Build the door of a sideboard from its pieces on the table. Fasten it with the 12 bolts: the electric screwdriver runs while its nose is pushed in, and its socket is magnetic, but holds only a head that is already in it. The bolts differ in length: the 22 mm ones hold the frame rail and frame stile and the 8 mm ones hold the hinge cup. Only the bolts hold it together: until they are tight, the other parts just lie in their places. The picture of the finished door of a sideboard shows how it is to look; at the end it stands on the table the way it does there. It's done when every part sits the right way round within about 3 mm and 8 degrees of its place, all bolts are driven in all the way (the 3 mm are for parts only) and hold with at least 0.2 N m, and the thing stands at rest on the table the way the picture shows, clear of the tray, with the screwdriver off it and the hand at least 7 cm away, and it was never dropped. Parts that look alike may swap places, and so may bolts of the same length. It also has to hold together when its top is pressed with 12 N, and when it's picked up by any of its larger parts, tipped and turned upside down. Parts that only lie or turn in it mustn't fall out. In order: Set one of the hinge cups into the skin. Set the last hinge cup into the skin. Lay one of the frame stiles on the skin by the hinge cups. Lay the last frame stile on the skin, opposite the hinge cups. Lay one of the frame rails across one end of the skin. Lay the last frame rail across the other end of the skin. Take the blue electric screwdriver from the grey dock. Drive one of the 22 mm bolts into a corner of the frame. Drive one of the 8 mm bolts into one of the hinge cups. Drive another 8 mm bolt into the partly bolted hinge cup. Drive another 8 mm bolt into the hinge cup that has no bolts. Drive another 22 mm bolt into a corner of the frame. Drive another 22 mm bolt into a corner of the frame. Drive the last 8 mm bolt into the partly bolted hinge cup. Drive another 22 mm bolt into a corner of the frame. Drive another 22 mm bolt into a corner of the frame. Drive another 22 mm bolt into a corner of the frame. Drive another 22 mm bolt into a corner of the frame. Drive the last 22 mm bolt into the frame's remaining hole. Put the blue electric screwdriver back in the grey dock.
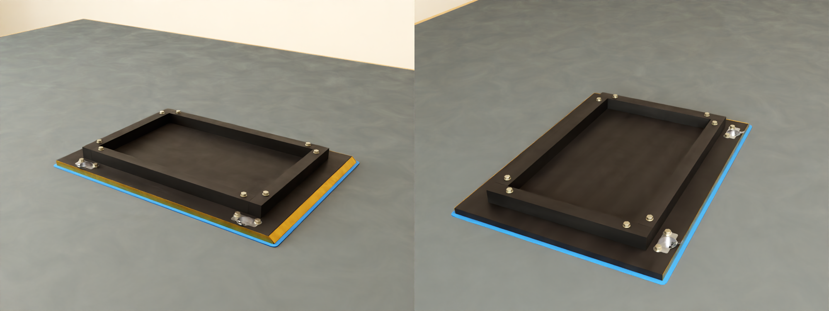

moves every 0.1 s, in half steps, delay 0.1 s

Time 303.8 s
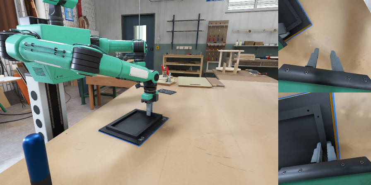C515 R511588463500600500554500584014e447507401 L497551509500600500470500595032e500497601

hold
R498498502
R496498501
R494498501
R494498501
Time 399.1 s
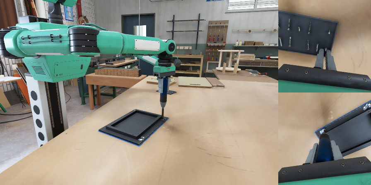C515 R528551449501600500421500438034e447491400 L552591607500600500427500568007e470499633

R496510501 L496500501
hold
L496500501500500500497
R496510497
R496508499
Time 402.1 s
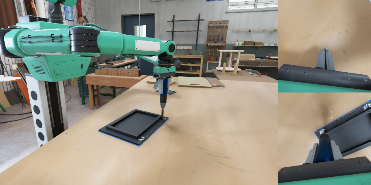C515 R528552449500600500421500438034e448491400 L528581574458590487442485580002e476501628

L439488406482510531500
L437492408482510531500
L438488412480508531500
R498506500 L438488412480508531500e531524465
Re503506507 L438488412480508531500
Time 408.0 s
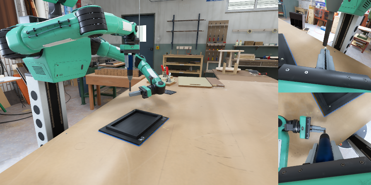C515 R483526502500600500421500438034e450473415 L481571503406514469469499595002e496526596

R492500500
R489502502
R491504502
R493504503
R496502501
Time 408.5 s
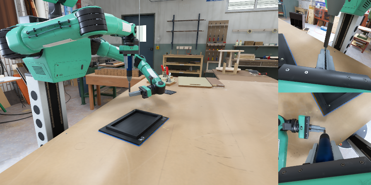C515 R482528502500600500421500439034e450473415 L481571503406514469469499595002e496526596

R496502499
R496506499
R494510499e500504500
R495516497
R495514497 L498492500498500502500
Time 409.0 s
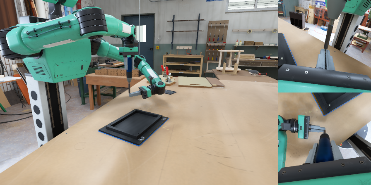C515 R482530503500600500421500438034e451474415 L481572503406514469469499595002e496526597

hold
hold
R496506499
R498502500
R498494500
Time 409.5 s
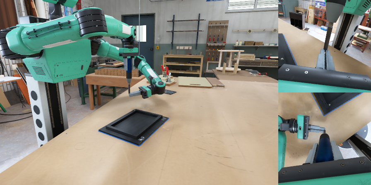C515 R482531502500600500421500438034e451474414 L481571503406514469469500595002e496526597

R498494500
R496498499
hold
hold
hold
hold
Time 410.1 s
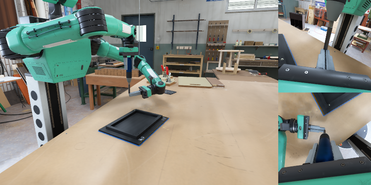C515 R482530503500600500421500438034e451474415 L481571503406514469469500595001e496526597

hold
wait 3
L498496500500500500514
L498498500500500500509
R498498498
L500500500
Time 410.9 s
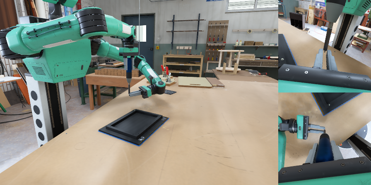C515 R482531503500600500421500438034e451474415 L481571503406514469469500595010e496526597

L505498503500500500497
R494494499 L515498507
R493492496 L526496513500500500495
R495488493 L541498531508500491505e505478503
R498484489 L555504554517500477500
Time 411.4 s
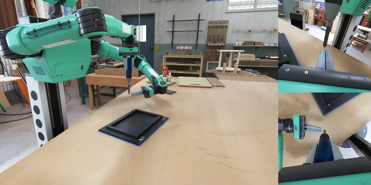C515 R481530502500600500421500438034e450474414 L486571505406514469469499595001e496526596

R515490476 L561508571523498468500
R539500459 L562512580527496467500
R556504446 L563510582527494465500
R561506441 L563508582526494464500e487456536
R561506439 L561508582526494464500
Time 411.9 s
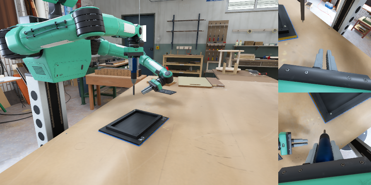C515 R491530492500600500421500438034e449475410 L504574525417548473463489592010e494515606

R561506439 L563510584526492464500
R561508439 L565510584524490464500
R561508441 L567508585522490464500
R559506440 L565510584521490465500
R561506439 L565510584522490464500e481478523
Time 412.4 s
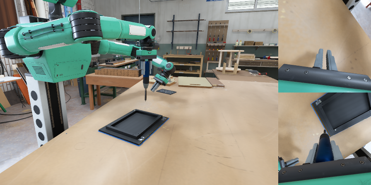C515 R508533475500600500421499438034e448478404 L523577548440578480450484585010e488506616

R561506439 L565506584522488464500
R559506440 L567502585520488463500
R560508443 L569502585520488461500
R562506443 L569500583518486461500
R546508456 L567502583518486463500
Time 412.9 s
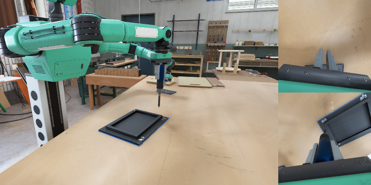C515 R526536459499600500421499438034e449481404 L543579572473596491436489576010e482501624

R521514476 L567502583516486462500
R504516491 L553506564513490468500
R496514497 L529514536508494481500
R496510499 L510518512504498491500
R496506499 L502516502
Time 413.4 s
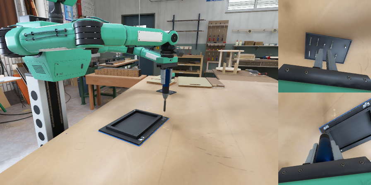C515 R531541454500600500421500438034e450484406 L557582588499600500427499569010e477500628

R496500499 L498510500
hold
hold
L496496497
hold
hold
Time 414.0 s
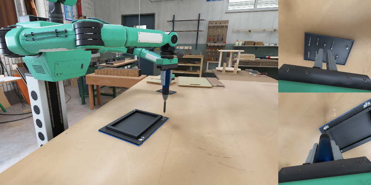C515 R531542453500600500421500438034e450485406 L558584588500600501428500569010e477500628

hold
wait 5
R496506499
R496520499
R496524499
R496520499
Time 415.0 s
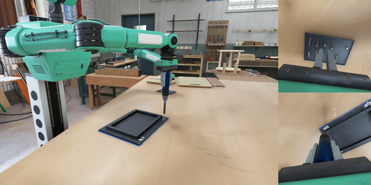C515 R531545454500600500421500438034e450486406 L558584588500600501428500569010e477500628

R496510501
R496502501
R496500501
hold
R498498500
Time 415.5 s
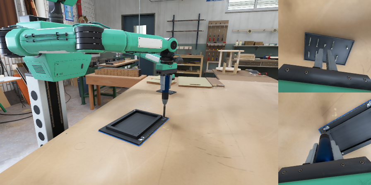C515 R531549454500600500421500438034e450489406 L558584588500600501428500569010e477500628

hold
hold
R496496499
R496498497
R496498497
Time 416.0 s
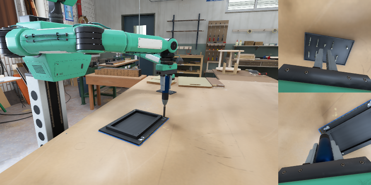C515 R531549454500600500421500438034e450489406 L558584588500600501428500569010e477500628

hold
R496496499
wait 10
L498502498
R498494500 L498510498500498500500
L499522496
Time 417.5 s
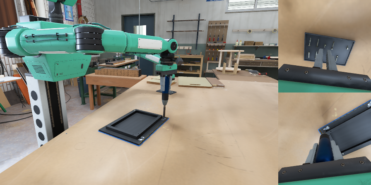C515 R531550454500600500421500438034e450489406 L558585588500600501427500569010e478500627

L499530496
R496498499 L496524497
L496512497
R496500499
R498502500 L496502499498500500500
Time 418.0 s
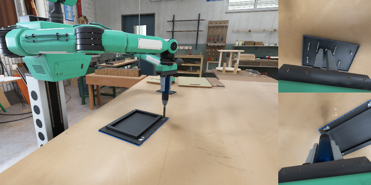C515 R531550454500600500421500438034e450489406 L558591588500600500427500568010e479502626

R498508500
R496514499
R496512499
hold
hold
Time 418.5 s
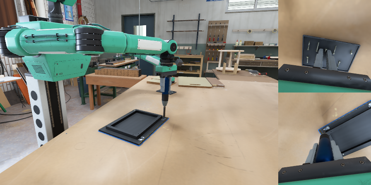C515 R531551454500600500421500438034e450490406 L558591588500600500427501568010e479502626

hold
hold
hold
L496502499500500500497
hold
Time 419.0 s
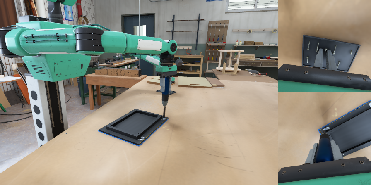C515 R531551454500600499421500438034e450490407 L558591588500600500427501568010e479502626

L496502501500500500497
L498502498500500500497
hold
hold
hold
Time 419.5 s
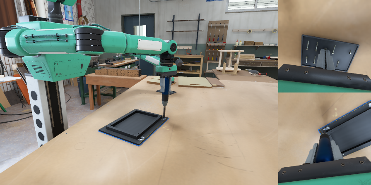C515 R531551454500600499421500438034e450490407 L557591588500600500427500568002e479502626

hold
hold
hold
hold
hold
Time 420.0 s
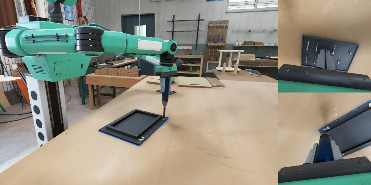C515 R531551454500600499421500438034e450490407 L557591588500600500427500568002e479502626

hold
hold
hold
L498500498
L498496500
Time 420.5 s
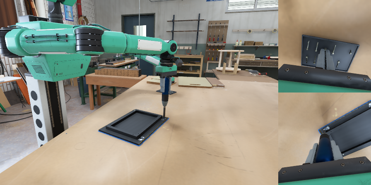C515 R531551454500600499421500438034e450490407 L557591588500600500427500568002e479502626

R496508499 L498486500
L496470497
L488462489499502504500
R496506497 L468468465495506515500
R498506498 L449478441491510527500
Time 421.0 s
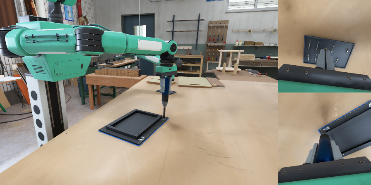C515 R531552454500600499421500438034e450490406 L556585586498600499428499569002e478501627

L435484426487512532500
L426486420485512536500
L425488418484514538500e525510476
R496506499 L427490416482514537500
L428492412481512535500
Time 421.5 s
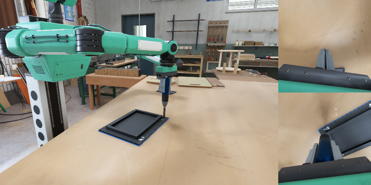C515 R531552454500600499422500438034e450491407 L537582566466593489439487578002e482502624

L428492412481512535500
L427490416481512535500
R496508499 L427490418478510536500
L428488420478510536500e523522466
L430486421479510535500
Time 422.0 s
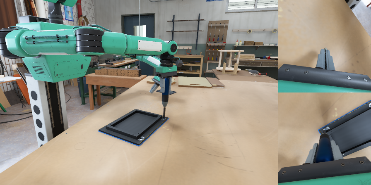C515 R531552454500600500421500438034e450491407 L517579543436574479453484587002e488508616

L429484418477508532500
L427482418477506534500
L429480418475506534500
L429482418475506532500e516538460
L431484419475506532500
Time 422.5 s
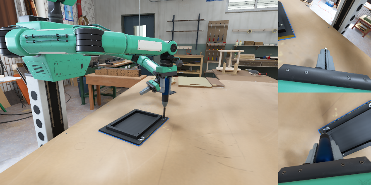C515 R531552454500600500421500438034e450490407 L497575521414544472465490593002e492517607

L436486424478504530500
L445486436480502527500
L461486451484500521500
L474492466489500514500e507520477
L484496478495500507500
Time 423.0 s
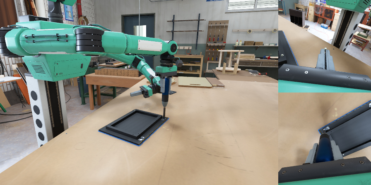C515 R531552454500600500421500438034e450490407 L482572504406516469469499595002e494527598

L492498490497500504500
hold
hold
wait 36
R496506499
R496502499
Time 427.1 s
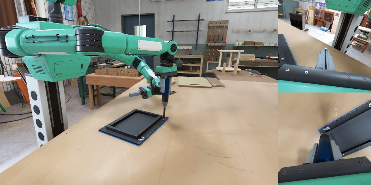C515 R531552454500600500421500438034e450490407 L481571502406513469469500595002e495529596

R498494498
R496482499
R496470501
R493452503
R486446507
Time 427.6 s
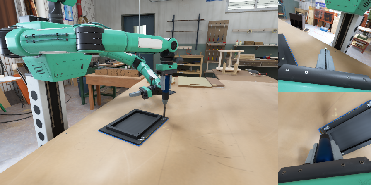C515 R531548454500600500421500438034e450489406 L481572502406513469469500595002e495529596

R471448521
R456454538
R440462555
R430468565
R425470569
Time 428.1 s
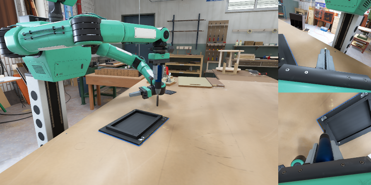C515 R520536464500600500421500438034e449481404 L481571502406513469469500595002e495528596

R425468571
R425468571
R427468569
R427470569
R425470569
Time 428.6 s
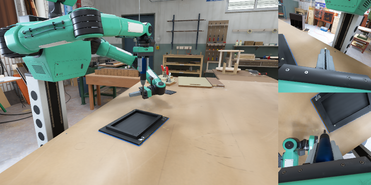C515 R501528484500600499421500439034e449476406 L481571502406513469469500595002e495529596

R425470569
R430474565
R447488549
R466502526
R484510509
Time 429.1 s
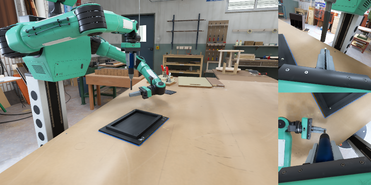C515 R484524501500600499421500438034e450471414 L481571502406513469469500595002e495529596

R494510501
R498504500
hold
hold
hold
hold
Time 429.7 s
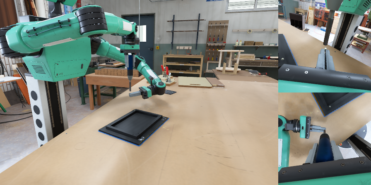C515 R483526502500600500421500438034e451472415 L481572502406513469469500595002e495529596

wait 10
R496498499
R492504500
R489508502
R492508500
R494506501 L498496500
R494502499
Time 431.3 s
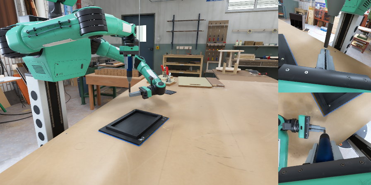C515 R482529502500600500421500439034e451474414 L481572502406513469469500595002e495529596

R494502499
R496506499
R496510499
R496514499
R496514497
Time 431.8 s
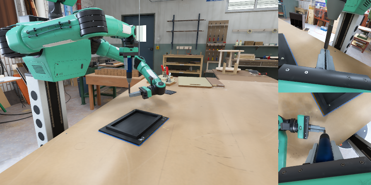C515 R482530502500600500421500438034e451474414 L481572502406513469469499595002e495528596

hold
hold
hold
R496500499
R498496500
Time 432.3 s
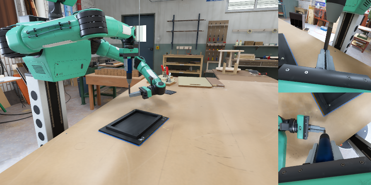C515 R482531502500600500421500438034e451475414 L481572502406514470469500595002e495528596

R498494500
R498496500
hold
hold
hold
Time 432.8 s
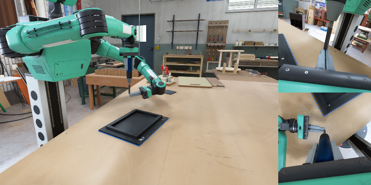C515 R482530502500600499421499438034e451475415 L481572502406513469469500595001e495528596

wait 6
L496496499500500500514
L496496499500500500511
hold
hold
hold
hold
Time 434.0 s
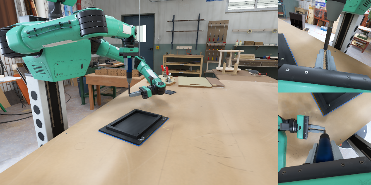C515 R482531502500600500421499438034e451475415 L481571502406513469469500595012e495528596

L500500500
L504498503
R496494499 L509496504
R493490496 L521496508
R491488492 L533496521503500496500
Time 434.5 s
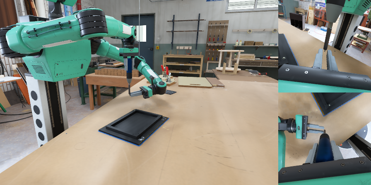C515 R482531502500600500421500438034e451475414 L483571503406513469469500595012e495528596

R496488479 L542500547511498486500
R500488457 L549504571520498473500
R510492431 L551506582524498470500
R516500409e475504430 L553506584525496468500e490450541
R518506400 L554506588525496468500
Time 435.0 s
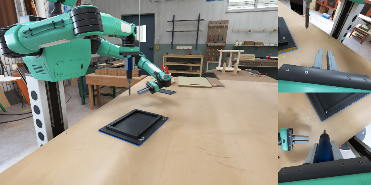C515 R483529490500600500421500438034e448474406 L497572520411535471466492594012e494521603

R518506400 L555506591523494468500
R517506404 L554510588522494470500
R517506404 L554510588523494468500
R520506402 L554510586523492468500
R522504400 L558508585521492467500
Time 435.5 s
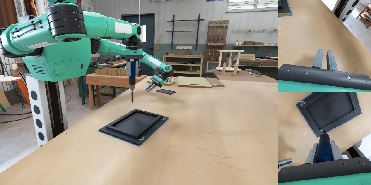C515 R488532463500600500421500438034e439477386 L514575544428566477457484589012e488510615

R518504402 L558506585521492467500
R514506401 L558506589521490465500e478472526
R513504405 L556506589519488467500
R517502404 L556506589519488467500
R519502404 L556506589519490467500
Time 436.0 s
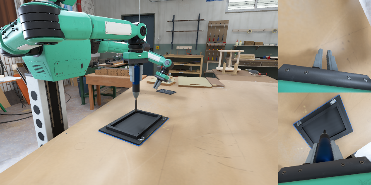C515 R493535436500600500421500438034e427480371 L531578568455588485443484580012e481502624

R521502404 L558502589517490465500
R520502402 L560500589515488464500
R516504407 L558498587515486466500
R513510427e484504487 L558498587515486466500
R509514453 L552504578513490468500
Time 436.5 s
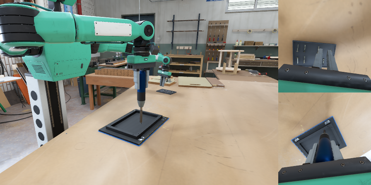C515 R499537409500600500421500439034e418483363 L548579593486599495430493571012e474499631

R504516480 L535514552509494477500
R499514494 L516522524504496489500
R496512497 L505518507
R496506497 L498510500
L496504497500500498500
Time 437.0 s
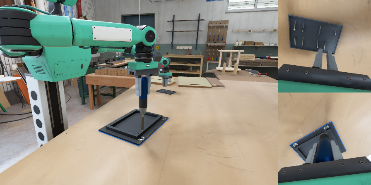C515 R500542405500600500421500438034e417485361 L555583603500600500427500568012e471499633

hold
hold
hold
L498496498
hold
hold
